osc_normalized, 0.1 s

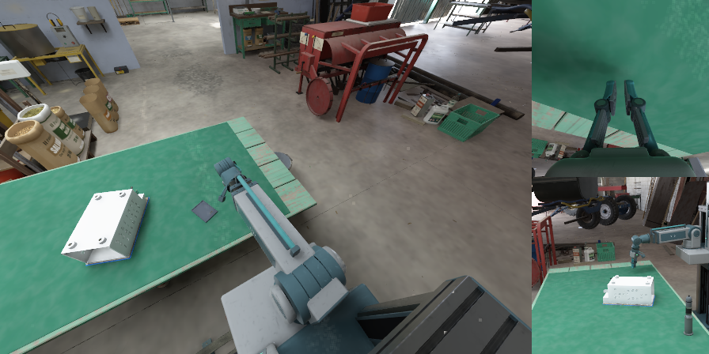R 559 14 62, 12 -13 -98, 75 66 0, 11. Base. Head -28 50. Camera 23 133 806, 57 -31 -76, -47 -88 0

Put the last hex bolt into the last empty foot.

[-0.005, 0.047, 0.006, 0.000, 0.000, 0.000, 0.76, 0.000, 0.000, 0.000, 0.000, 0.000]
